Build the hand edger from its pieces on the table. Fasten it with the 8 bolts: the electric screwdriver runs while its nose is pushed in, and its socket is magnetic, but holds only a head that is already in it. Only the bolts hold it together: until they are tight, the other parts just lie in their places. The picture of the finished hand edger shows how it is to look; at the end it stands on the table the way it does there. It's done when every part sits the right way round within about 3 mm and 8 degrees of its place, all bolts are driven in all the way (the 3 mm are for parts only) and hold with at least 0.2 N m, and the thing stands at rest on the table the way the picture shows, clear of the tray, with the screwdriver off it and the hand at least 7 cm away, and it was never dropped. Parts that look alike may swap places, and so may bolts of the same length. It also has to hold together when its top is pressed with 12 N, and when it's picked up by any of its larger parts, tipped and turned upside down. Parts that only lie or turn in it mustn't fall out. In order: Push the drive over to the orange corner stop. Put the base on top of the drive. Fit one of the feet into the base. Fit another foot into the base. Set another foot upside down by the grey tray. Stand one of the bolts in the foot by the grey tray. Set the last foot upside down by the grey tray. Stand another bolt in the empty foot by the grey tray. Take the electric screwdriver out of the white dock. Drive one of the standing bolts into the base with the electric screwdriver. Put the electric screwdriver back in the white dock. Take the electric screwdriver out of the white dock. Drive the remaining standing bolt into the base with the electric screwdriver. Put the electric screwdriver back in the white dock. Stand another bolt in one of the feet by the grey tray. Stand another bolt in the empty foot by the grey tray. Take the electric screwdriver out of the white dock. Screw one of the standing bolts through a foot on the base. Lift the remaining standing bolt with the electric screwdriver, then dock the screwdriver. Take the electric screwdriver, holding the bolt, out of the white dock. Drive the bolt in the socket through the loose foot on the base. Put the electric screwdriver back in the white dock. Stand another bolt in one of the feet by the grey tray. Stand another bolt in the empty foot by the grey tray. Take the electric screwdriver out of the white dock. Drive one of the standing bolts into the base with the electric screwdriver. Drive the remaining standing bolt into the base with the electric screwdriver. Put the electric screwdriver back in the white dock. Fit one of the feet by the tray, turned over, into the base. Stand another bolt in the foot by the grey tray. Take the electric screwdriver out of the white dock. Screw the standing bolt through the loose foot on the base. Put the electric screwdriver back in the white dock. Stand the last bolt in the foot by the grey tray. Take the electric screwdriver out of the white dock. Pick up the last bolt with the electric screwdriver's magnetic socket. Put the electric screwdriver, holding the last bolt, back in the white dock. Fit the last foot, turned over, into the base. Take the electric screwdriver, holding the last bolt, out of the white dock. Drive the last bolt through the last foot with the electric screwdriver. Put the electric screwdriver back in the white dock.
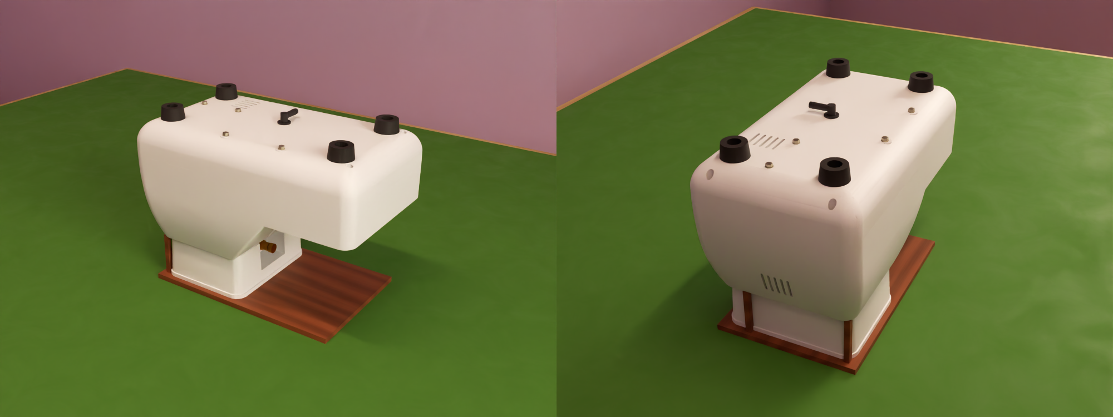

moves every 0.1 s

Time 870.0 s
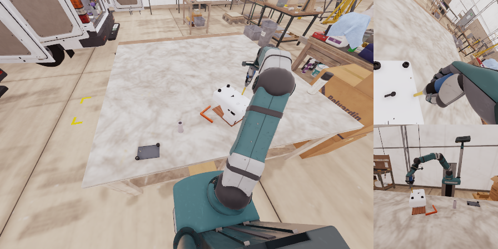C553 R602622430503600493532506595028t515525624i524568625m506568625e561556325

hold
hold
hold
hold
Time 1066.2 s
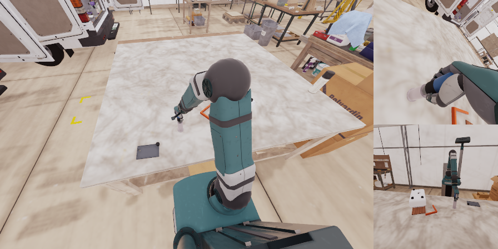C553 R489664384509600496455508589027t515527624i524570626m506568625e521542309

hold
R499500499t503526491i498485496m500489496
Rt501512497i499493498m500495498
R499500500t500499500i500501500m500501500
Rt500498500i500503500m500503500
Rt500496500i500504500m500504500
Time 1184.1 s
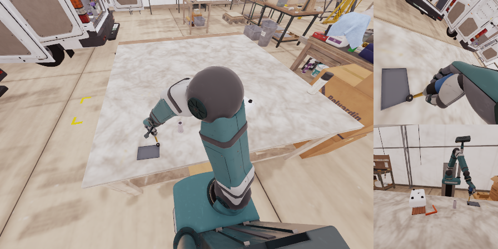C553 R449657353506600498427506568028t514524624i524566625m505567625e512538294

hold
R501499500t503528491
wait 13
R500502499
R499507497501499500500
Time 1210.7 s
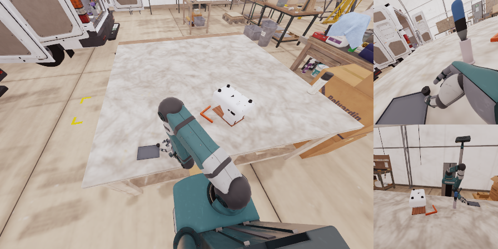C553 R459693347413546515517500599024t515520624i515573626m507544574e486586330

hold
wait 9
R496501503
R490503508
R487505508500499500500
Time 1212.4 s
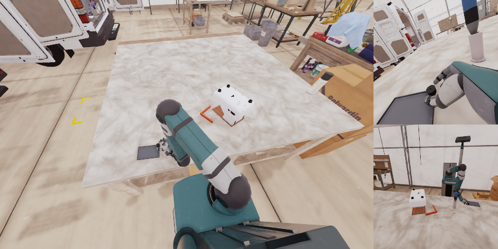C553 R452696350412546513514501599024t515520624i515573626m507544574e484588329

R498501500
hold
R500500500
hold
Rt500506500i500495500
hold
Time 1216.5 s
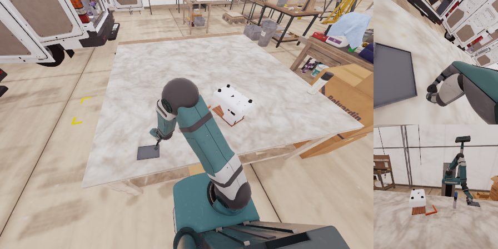C553 R450689359505599512421496562011t516528624i516565625m507544566e496556313

R498500501513480490500
R498500501514480492500
R499501501516481493500
R500502502518482495500
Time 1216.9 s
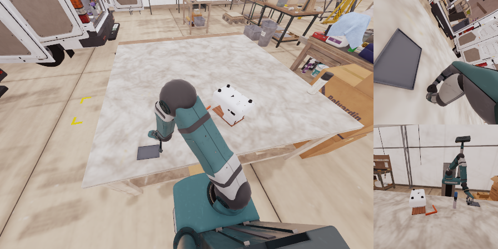C553 R449689361511593536406497535011t516528624i516565625m507544566e494557313

R501503502519483495500
R501504502520484495500
R501505502521485496500
R501507502521486497500
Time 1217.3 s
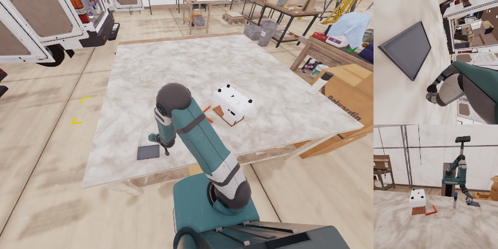C553 R449689363505577563401498510011t516528624i516565625m507544566e491561315

R501510502521488498500
R501511502520491499500
R501509501516494500500
R501506501510496500500
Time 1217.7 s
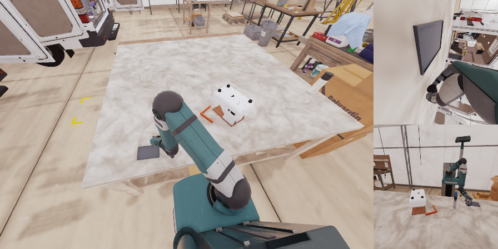C553 R449693364496557582400499495011t516528624i516565625m507544566e485572320

R501503500505498500500
hold
hold
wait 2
R500503500
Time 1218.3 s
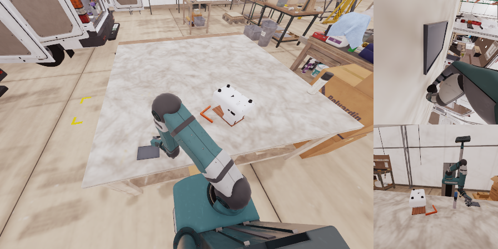C553 R449693364494553585400500494011t516528624i516565625m507544566e484574321

R500506501
R501507500
R501505499
R500504498
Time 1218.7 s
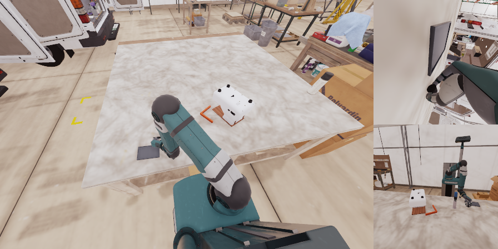C553 R450696364494553585400500494011t516528624i516565625m507544566e483577322

R500503498
R501502497
R501502497
R500503497
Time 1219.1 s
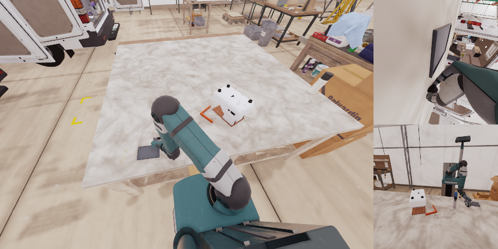C553 R450697363494553585400500493011t515529624i516564625m507544566e483577322

R500503497500499500500
hold
R500501500
Ri500496499
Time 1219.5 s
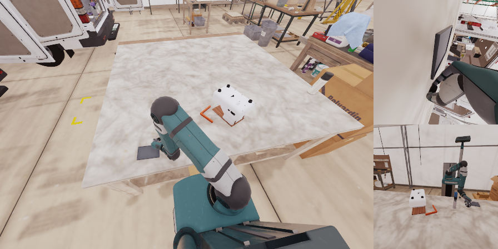C553 R450698362494553585400500493009t515530624i516563625m507544566e482578322

hold
hold
Rt500502500i500498500
Rt500501500i500499500
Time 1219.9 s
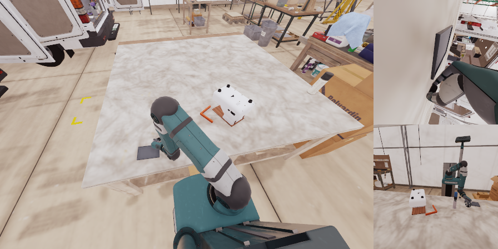C553 R450698362494553585400500493009t515530624i515563625m507544566e482578322

Rt500498500i500502500
Rt500496500i500504500
hold
Rt500498500m500500501
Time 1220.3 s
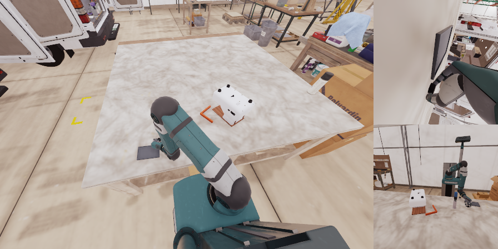C553 R450698362494553585400500493014t515526624i515567625m507544566e482578322

Rt500499500i500502500m500501503
Rt500499500m500501504
Rt500495500i500505500m499501504
hold
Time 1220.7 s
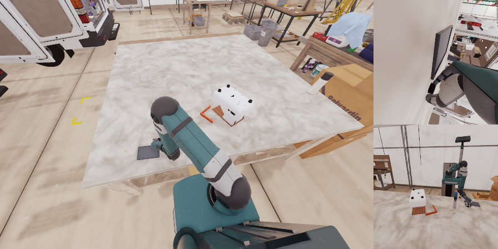C553 R450698362494553585400500493018t515525624i515570625m507545570e482578322

Rm500500502
Rm500500502
R500497500
R499489500m500499501
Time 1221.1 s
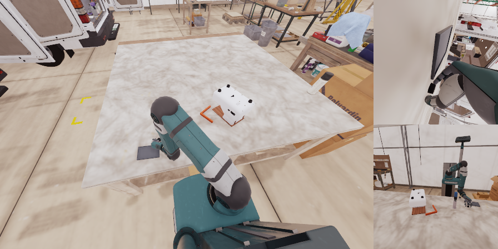C553 R450697362494553585400500493023t515521624i515573625m506545572e482578322

R499483499m500499501
R501483499
R501487500m500499501
R501493500
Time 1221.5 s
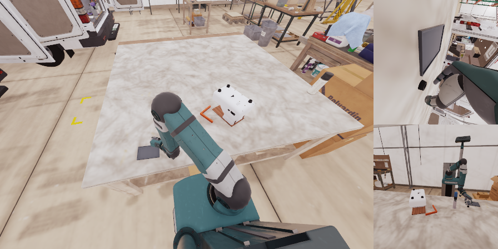C553 R449691362493553585400500493023t515521624i515573625m506544573e485571319

Rm500500501
hold
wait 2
Rt500496501i500504501m500500503
Rt500487502i502514502m499503519
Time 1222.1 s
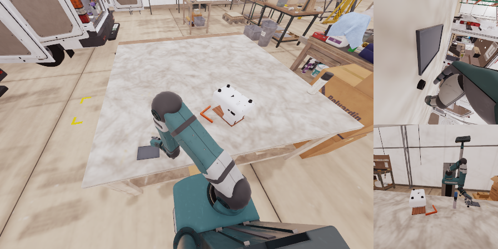C553 R450690362493553585400500493024t515520624i515574626m506544575e485571319

Rt500476501i505523501m498523542
Rt500473499i505523499m498546546
Rt500479497i506518497m501558529
Ri505510497m502537508
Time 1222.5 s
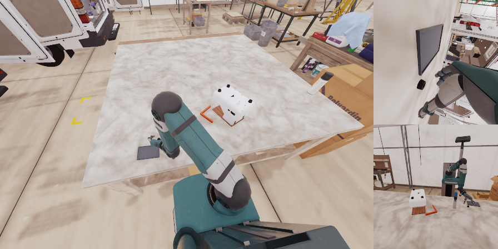C553 R450690362493553585400500493078t515494625i520599626m504575623e485571319

Rm502521500
hold
Ri500503499
Rt500501501i500502500m500500499
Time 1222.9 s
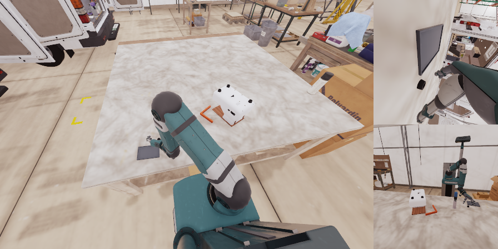C553 R450690362493553585400500493096t515488623i524602625m506606626e485571319

R500499501496502501500t500505502i500499500m500497500
R500499502492505503500t500511503i500495501m500494500
R501498502487507505500t501521504i500490502m500488501
R500498501483510506500t501521503i499489502m500488500
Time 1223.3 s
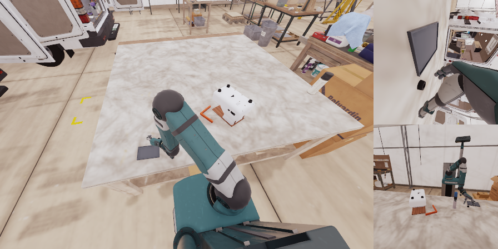C553 R450690363496560580400496497091t515495625i524600626m506602625e487568318

R500497501481511506500t501524502i499487502m500487500
R501497501481512506500t500517499i500490500m500491499
R501498502482513507500t500513498i500492499m500492499
R500498502482514507500i500495499
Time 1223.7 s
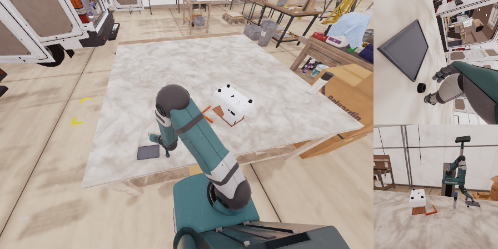C553 R450690362502581559403487520046t516523627i523583627m506586625e491562316

R500498502482514506500t499489498i501498498m500496500
R501498502483514505500t499485499i501501499m500499501
R501498503483515505500i501503499m500501501
R501498503483516506500t500498499i500498499m500497500
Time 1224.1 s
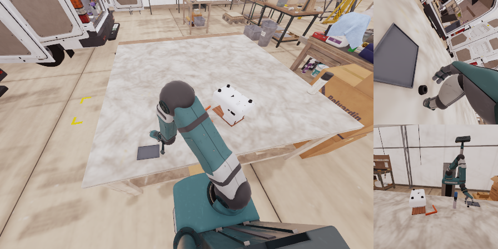C553 R450690363504594535411488544055t515512625i524582626m506583626e494559315

R501499502484516505500i500497500
R501499502485516505500t500505500i500495500m500495500
R501499502485516504500t500501500i500499500m500499500
R501499503487515504500t500507500i500497500m500497500
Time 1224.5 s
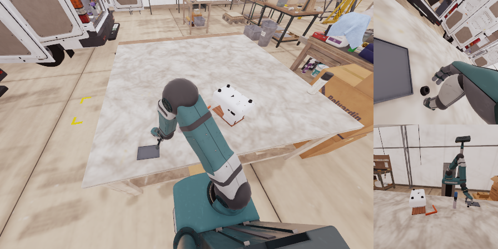C553 R451690362503599514423493564049t515515625i524579625m506579625e496557315

R500500502490511503500t501516497i499492499m500493498
R500500501493508502500t502526494i499487498m500487497
Rt502525493i499486498m500486497
Rt499489502i501503501m500503502
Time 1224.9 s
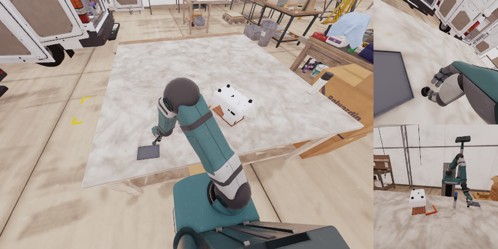C553 R451690362500600500435500576013t517539620i523566624m506567623e497557315

hold
hold
Ri500503500
hold
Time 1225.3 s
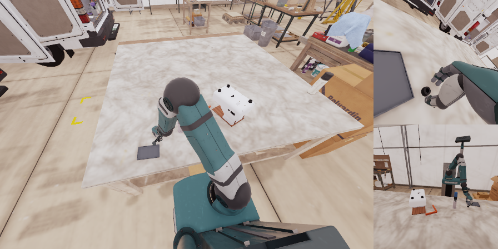C553 R451690362500600500435500576040t515520624i524574625m506574626e497557315

hold
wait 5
R500501500
R499506500
R498512501
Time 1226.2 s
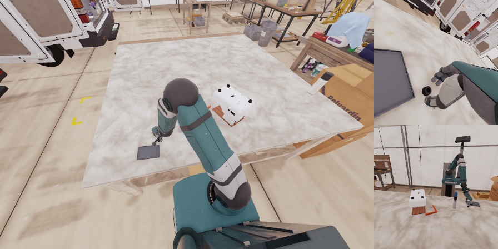C553 R450691362500600500435500576040t515519624i524574625m506574626e496558316

R498514501
R498513501
R499510500
R500507500
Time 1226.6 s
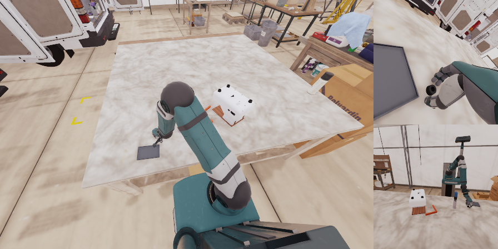C553 R450697363500600500435500576040t515519624i524574625m506574626e493562318

R500503500
R500501500
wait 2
Rt500503500i500498500m500498500
Rt500505500i500496500m500495500
Rt500507500i500493500m500493500
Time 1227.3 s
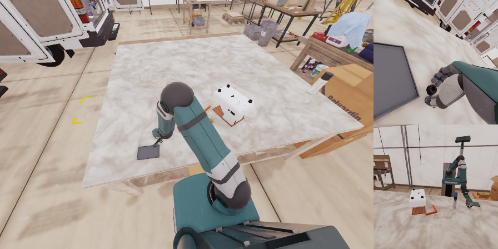C553 R450697363500600500434500576035t515521624i524571625m506571625e493563319

Rt500512500i500489500m500488500
Rt500503500i500498500m500499500
Rt501506499i500498500m500498499
Rt501508498i500497499m500497498
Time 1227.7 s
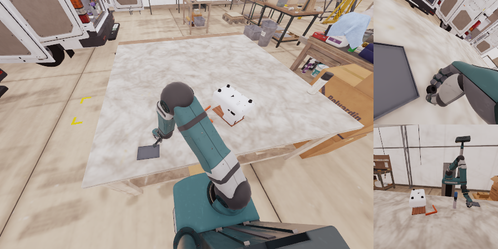C553 R450697363500600500434500576023t515527624i524566625m506566625e493563319

Rm500495499
hold
hold
Rt500504499
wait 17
Rm500497499
hold
R500496500
